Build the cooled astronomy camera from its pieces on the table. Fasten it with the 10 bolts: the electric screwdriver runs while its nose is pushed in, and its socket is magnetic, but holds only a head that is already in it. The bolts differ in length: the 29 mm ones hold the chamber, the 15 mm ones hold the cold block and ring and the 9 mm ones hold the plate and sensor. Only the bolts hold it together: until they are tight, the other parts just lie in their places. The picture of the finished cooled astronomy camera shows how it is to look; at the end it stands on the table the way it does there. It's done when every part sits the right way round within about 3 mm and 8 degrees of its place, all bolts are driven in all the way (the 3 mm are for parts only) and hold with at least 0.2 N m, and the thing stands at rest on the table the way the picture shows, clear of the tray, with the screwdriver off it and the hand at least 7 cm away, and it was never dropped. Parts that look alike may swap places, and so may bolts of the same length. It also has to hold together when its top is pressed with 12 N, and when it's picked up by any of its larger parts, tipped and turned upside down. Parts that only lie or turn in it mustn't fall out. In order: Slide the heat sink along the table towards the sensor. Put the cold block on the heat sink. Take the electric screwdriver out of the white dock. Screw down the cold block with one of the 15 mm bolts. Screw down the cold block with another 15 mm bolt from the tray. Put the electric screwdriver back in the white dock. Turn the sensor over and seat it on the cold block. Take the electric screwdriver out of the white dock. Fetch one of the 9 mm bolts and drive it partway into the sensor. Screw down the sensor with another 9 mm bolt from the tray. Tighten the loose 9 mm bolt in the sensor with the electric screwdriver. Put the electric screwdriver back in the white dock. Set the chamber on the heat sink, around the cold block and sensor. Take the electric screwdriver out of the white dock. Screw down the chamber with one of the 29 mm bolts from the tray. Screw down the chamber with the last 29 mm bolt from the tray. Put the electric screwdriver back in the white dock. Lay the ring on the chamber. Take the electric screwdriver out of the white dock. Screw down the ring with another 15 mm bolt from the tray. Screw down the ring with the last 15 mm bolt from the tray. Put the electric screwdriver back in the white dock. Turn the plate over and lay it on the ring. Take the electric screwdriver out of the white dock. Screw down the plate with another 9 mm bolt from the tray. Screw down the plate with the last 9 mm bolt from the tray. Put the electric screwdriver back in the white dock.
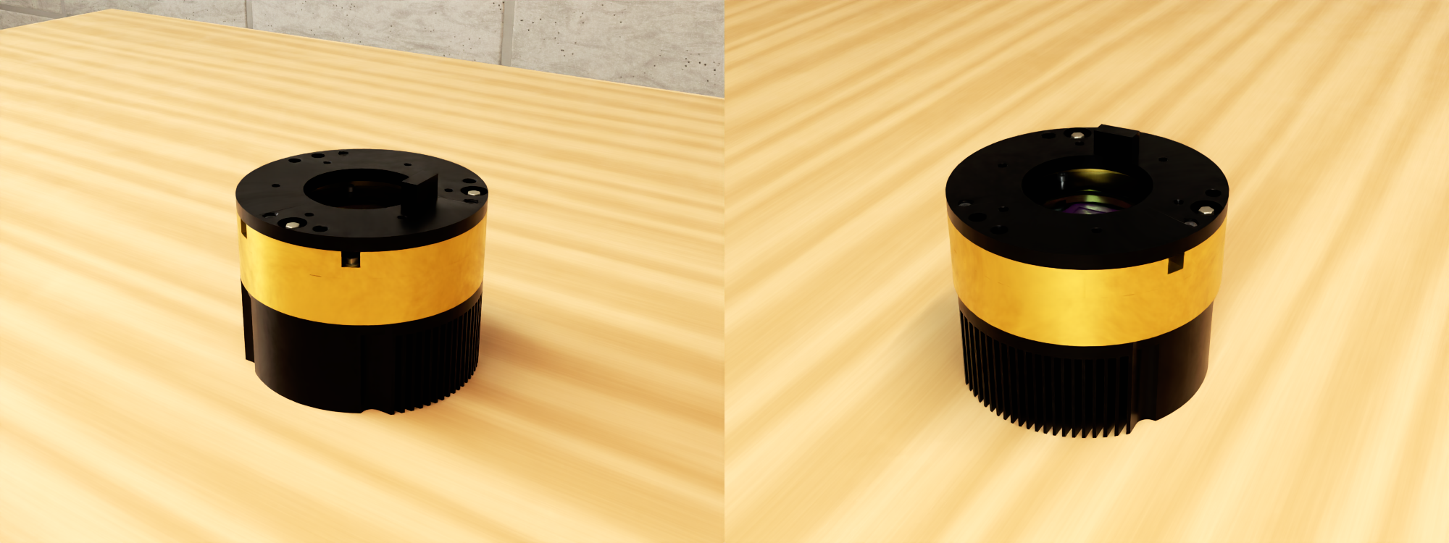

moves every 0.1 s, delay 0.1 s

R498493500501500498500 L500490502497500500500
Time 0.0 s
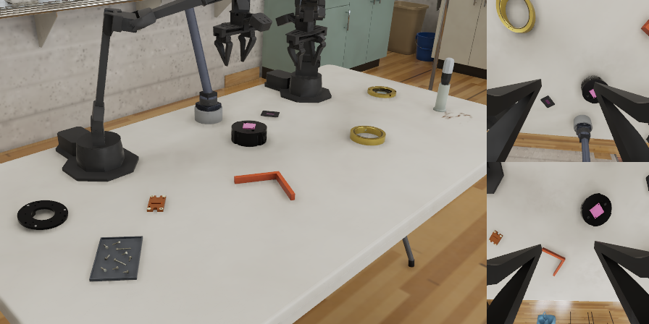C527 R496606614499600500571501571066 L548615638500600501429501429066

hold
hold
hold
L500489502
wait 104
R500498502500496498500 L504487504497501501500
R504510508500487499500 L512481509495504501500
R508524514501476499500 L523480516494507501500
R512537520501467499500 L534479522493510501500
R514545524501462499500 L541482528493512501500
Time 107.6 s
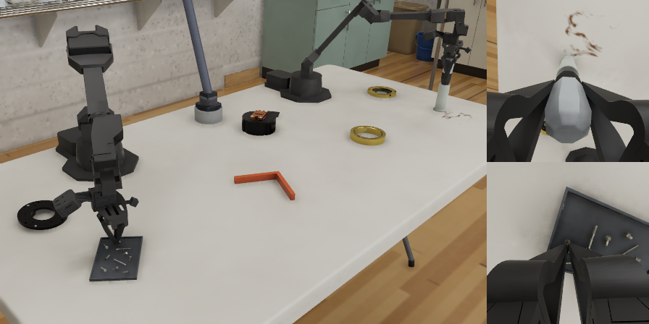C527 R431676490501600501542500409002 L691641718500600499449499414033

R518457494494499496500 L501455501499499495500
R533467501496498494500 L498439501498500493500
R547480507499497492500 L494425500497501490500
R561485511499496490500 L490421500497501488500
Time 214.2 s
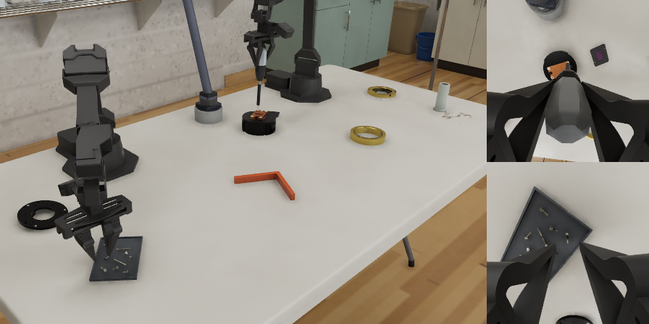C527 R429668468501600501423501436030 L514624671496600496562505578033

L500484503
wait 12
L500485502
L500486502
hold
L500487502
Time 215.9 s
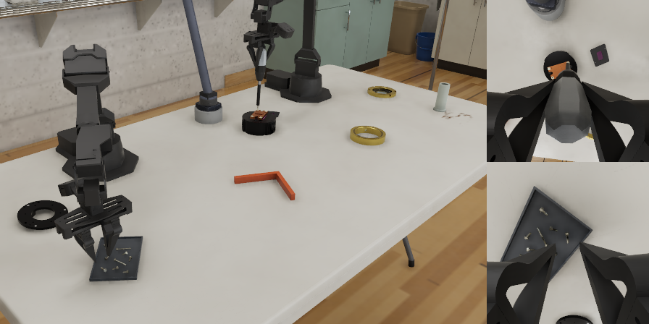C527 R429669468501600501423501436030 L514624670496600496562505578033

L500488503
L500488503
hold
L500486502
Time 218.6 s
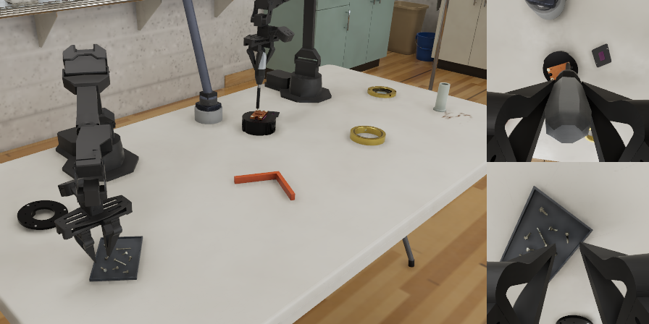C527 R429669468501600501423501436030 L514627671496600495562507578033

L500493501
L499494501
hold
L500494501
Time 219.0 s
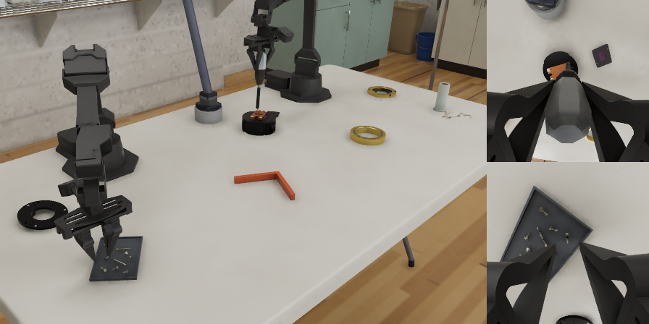C527 R429669468501600501423501436030 L514627671495600495562507578033

hold
hold
L499494501
hold
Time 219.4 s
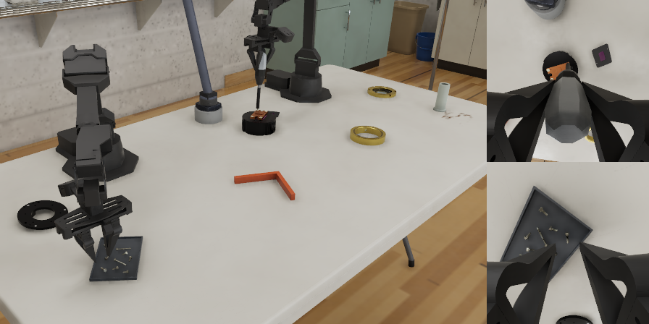C527 R429669468501600501423501436030 L514627671495600494562507578033

L499494501
hold
hold
L499494501
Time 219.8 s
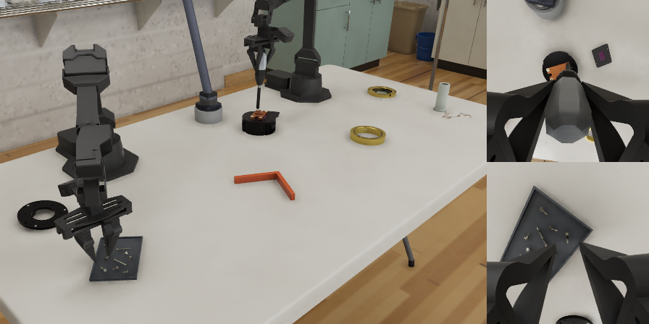C527 R429669468501600501423501436030 L514628671496600494562507578033

hold
hold
L499494500
hold
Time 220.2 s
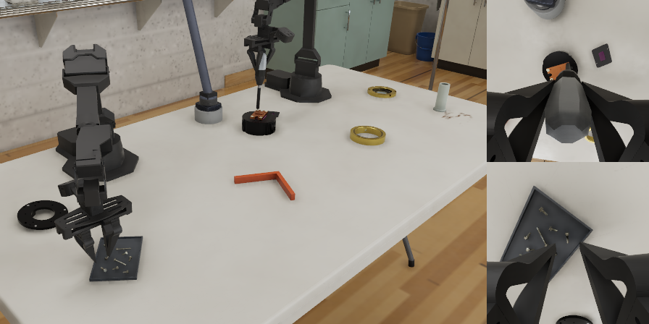C527 R429669468501600501423501436030 L514628671495600494562507578033

L499495500
hold
hold
hold
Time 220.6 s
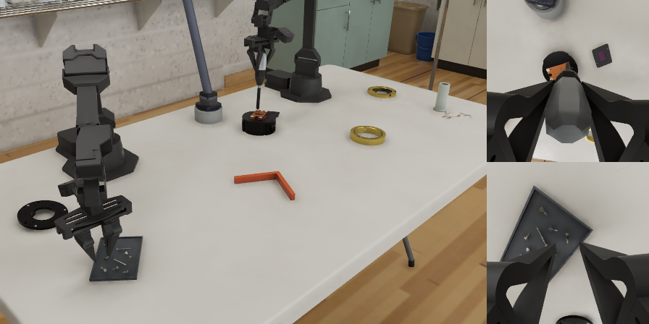C527 R429669468501600501423501436030 L514628671495600494562507578033

L499495500
hold
hold
L499495500
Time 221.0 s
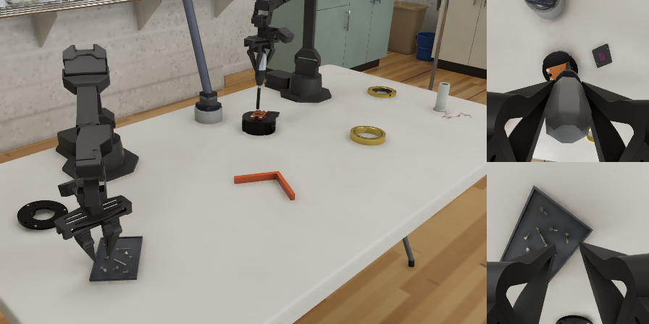C527 R429669468501600501423501436030 L514628671495600494562507578033

hold
hold
L499495500
L499496500
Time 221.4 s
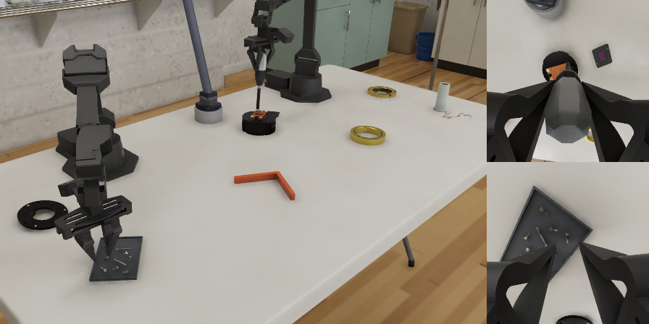C527 R429669468501600501423501436030 L514628671495600494562507578033

hold
hold
hold
hold
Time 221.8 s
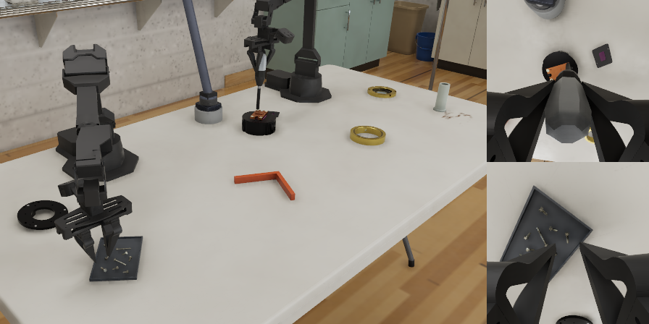C527 R429669468501600501423501436030 L514628671495600494562507578033

hold
hold
hold
hold
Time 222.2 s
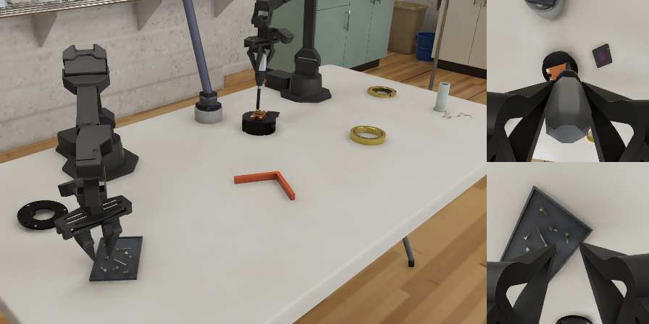C527 R429669468501600501423501436030 L514628671495600494562507578033

L499495500
hold
hold
hold
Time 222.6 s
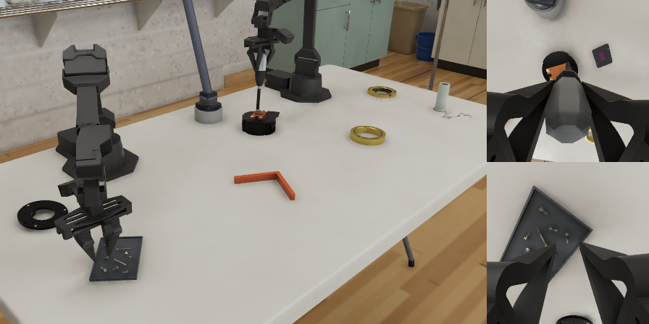C527 R429669468501600501423501436030 L514628671495600494562507578033

L499496500
hold
hold
hold
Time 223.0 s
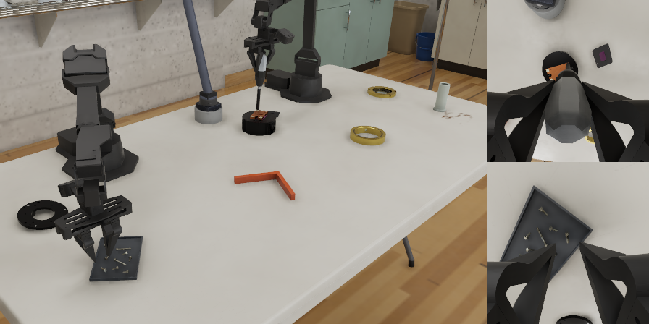C527 R429669468501600501423501436030 L514629671495600494562507578033

hold
hold
hold
hold
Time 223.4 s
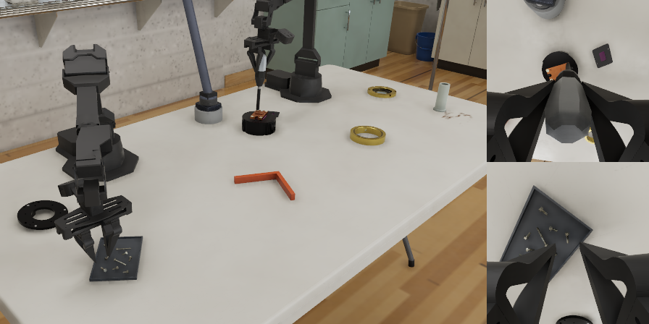C527 R429669468501600501423501436030 L514629671495600494562508578033

hold
hold
L499496500
hold
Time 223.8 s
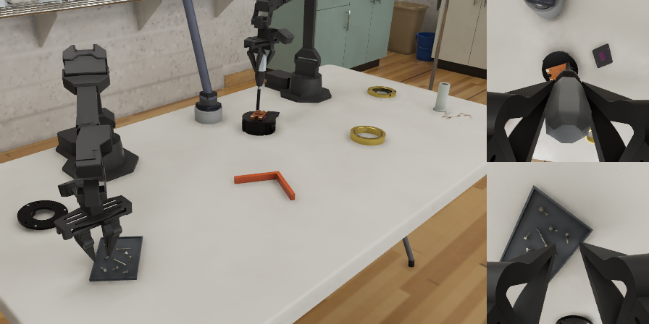C527 R429669468501600501423501436030 L514629671495600494562508578033

hold
hold
hold
hold
